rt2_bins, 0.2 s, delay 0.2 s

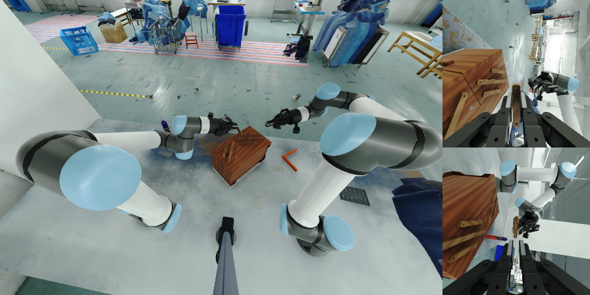R 499 -158 326, -40 91 -12, -13 7 99, 9. L 460 31 316, 46 -80 -38, 20 -33 92, 11. Camera -87 11 856, 60 9 -80, 15 -99 0

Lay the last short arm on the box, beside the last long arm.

0 119 95 116 110 115 125 227 122 125 121 151 136 123 254
